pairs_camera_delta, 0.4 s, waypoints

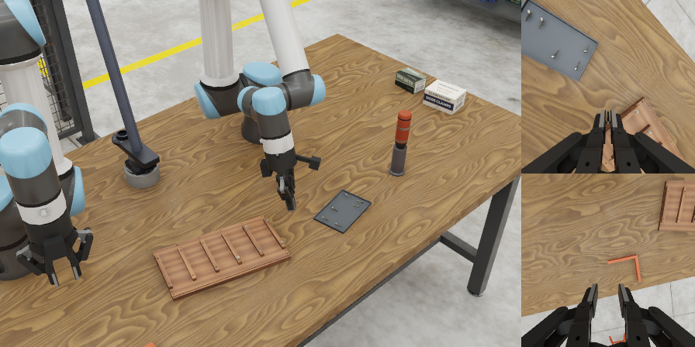R -361 180 1129, 3 78 62, 91 -28 31, 30. L 76 70 1570, 21 89 41, -18 45 -88, 6. Camera 1140, -2 -78 -63

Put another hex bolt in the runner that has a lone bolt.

R: position x=+0 y=+0 z=+0 rotation rx=+0.0 ry=+0.0 rz=+0.0 | L: position x=-87 y=+13 z=-16 rotation rx=+1.7 ry=-23.9 rz=+11.9 grip=-6
